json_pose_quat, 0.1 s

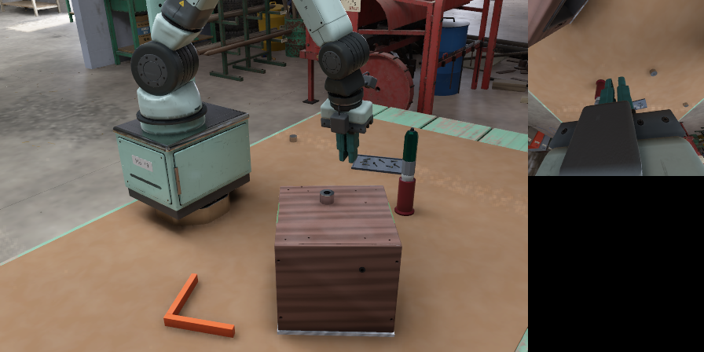R 379 133 200, -3 17 -98, -99 -17 0, 10. Camera 890 -694 634, -61 66 -45, 75 66 -4
{"arm": {"position": [0.379, 0.133, 0.200], "rotation": [0.057, -0.763, 0.641, 0.067], "gripper": 0.010}}

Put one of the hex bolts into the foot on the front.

{"arm": {"position": [0.363, 0.180, 0.184], "rotation": [0.009, -0.799, 0.602, 0.009]}}
